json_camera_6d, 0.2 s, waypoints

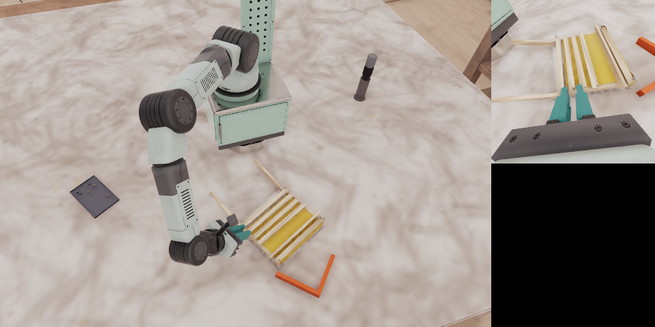R -7 200 1050, 57 -3 82, 68 58 -46, 15. Camera 1010, 0 -62 -78
{"arm": {"position": [-0.007, 0.200, 1.050], "rotation": [0.461, -0.815, -0.350, 0.676, 0.578, -0.457], "gripper": 0.015}}

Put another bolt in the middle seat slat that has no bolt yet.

{"arm": {"position": [-0.011, 0.194, 1.044], "rotation": [0.468, -0.813, -0.347, 0.676, 0.582, -0.452], "gripper": 0.015}}
